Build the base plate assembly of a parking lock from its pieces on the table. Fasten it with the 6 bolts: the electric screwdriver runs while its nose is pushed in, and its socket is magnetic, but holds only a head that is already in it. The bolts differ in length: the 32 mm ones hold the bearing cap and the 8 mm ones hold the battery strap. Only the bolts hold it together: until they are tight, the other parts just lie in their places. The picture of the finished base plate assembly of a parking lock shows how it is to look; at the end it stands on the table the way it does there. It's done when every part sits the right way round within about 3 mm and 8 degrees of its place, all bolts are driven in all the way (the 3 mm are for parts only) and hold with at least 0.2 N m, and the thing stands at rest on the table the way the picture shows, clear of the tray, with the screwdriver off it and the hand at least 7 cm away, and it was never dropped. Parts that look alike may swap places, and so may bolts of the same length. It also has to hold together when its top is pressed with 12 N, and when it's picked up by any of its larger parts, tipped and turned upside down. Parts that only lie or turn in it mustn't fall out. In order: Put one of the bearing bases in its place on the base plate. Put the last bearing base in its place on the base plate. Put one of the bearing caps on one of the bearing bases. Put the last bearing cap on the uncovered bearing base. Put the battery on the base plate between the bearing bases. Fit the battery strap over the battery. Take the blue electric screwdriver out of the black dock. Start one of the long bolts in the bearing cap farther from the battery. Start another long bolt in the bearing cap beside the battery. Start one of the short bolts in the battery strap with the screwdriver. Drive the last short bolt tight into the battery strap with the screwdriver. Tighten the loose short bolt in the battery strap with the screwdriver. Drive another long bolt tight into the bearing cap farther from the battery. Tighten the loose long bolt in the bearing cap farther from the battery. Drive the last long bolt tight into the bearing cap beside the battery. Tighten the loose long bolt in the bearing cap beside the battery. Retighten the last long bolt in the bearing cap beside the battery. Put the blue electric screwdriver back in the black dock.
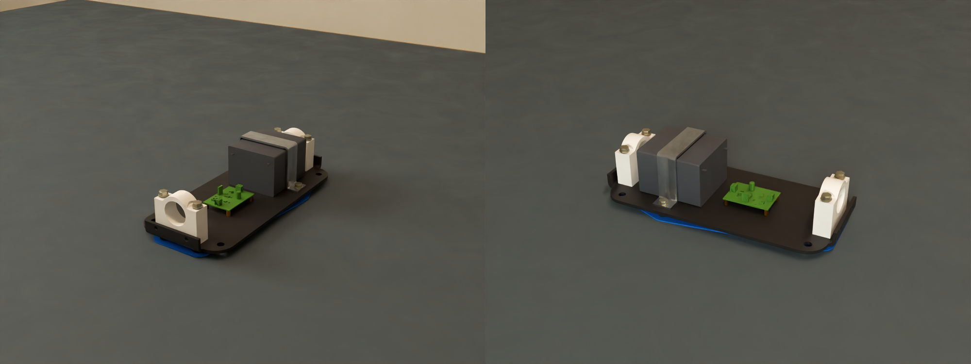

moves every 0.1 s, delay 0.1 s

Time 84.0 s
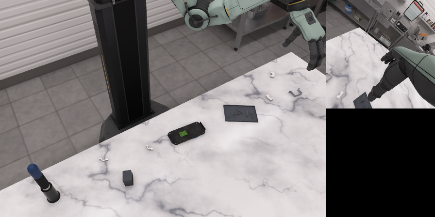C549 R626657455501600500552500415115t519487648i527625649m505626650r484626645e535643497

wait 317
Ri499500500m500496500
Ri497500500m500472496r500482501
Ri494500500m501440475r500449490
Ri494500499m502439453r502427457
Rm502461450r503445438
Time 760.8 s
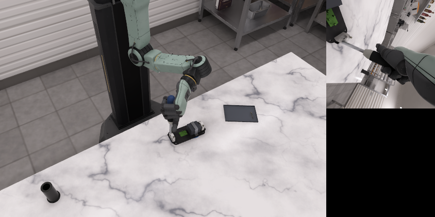C549 R492702421407533482520503402000t580614595i528538583m506537569r484538560e475703514

hold
R500498500
hold
hold
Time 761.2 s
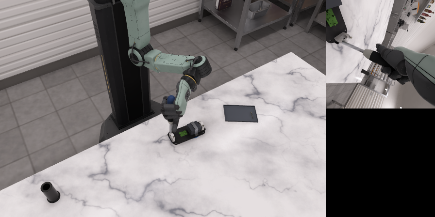C549 R493702421407533482520503402000t580614595i528538583m506537569r484538560e475703513

hold
hold
hold
hold
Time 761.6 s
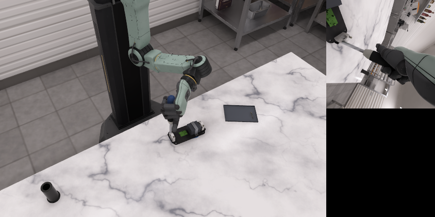C549 R493702421407533482520503402000t580614595i528538583m506537569r484538560e476703513

hold
hold
hold
R500498500
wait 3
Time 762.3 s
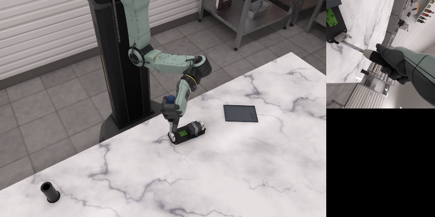C549 R493702421407533482520503402000t580614595i528538583m506537569r484538560e476703513

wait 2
R500498501
R500497501
R500496500
R500496500
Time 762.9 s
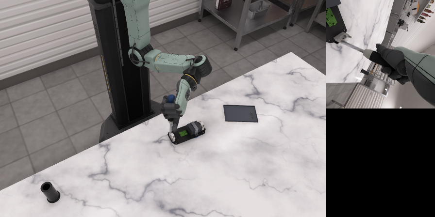C549 R493701421407533482520503402000t580614595i528538583m506537569r484538560e476703513

R500495501
R500495501
R500496500
hold
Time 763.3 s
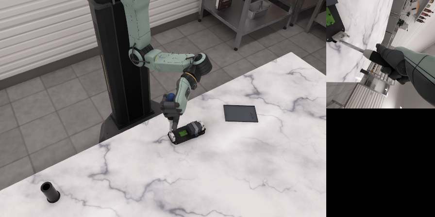C549 R493700421408533482520503402000t580614595i528538583m506537569r484538560e476703513

hold
hold
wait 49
R501495498
R502489496
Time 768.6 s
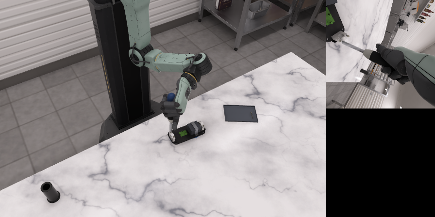C549 R493699421407533482520503402000t580614595i528538583m506537569r484538560e476703513

R506489490
R510492485500500500500
R509499487
R505506493
